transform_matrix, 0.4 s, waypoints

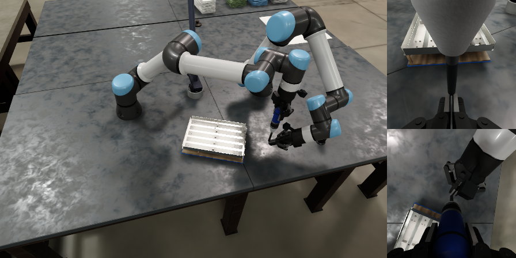R 521 249 267, 0 -3 -100, 100 1 0, 38. L 535 266 73, -39 -69 -60, -87 50 0, 2. Camera 1227 -321 1076, -65 16 -74, 24 97 0
right matrix: -0.005 1.000 0.004 0.521 1.000 0.005 -0.027 0.249 -0.027 0.004 -1.000 0.267; gripper: 0.038
left matrix: -0.303 -0.868 -0.393 0.535 -0.522 0.496 -0.694 0.266 0.798 -0.005 -0.603 0.073; gripper: 0.002

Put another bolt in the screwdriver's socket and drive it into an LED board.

right matrix: -0.254 0.967 0.004 0.520 0.967 0.254 -0.025 0.249 -0.025 -0.002 -1.000 0.267; gripper: 0.000
left matrix: -0.302 -0.868 -0.393 0.535 -0.521 0.496 -0.695 0.266 0.798 -0.005 -0.602 0.074; gripper: 0.000
